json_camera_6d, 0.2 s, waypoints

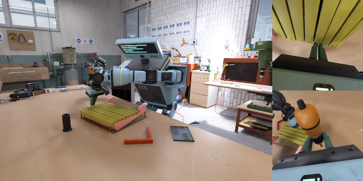R -335 -87 1166, -17 73 -67, -98 -5 20, 35. L -290 86 1027, -32 84 43, -64 14 -75, 6. Base. Camera 1153, 0 -98 -22
{"right": {"position": [-0.335, -0.087, 1.166], "rotation": [-0.116, -0.687, -0.718, -0.978, -0.045, 0.202], "gripper": 0.035}, "left": {"position": [-0.290, 0.086, 1.027], "rotation": [0.697, 0.519, -0.495, -0.643, 0.144, -0.752], "gripper": 0.006}, "base": [0.000, 0.000, 0.000]}

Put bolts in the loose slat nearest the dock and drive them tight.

{"right": {"position": [-0.334, -0.088, 1.166], "rotation": [-0.116, -0.688, -0.716, -0.978, -0.045, 0.202], "gripper": 0.000}, "left": {"position": [-0.289, 0.087, 1.028], "rotation": [0.697, 0.519, -0.495, -0.642, 0.144, -0.753], "gripper": 0.000}, "base": [0.000, 0.000, 0.000]}
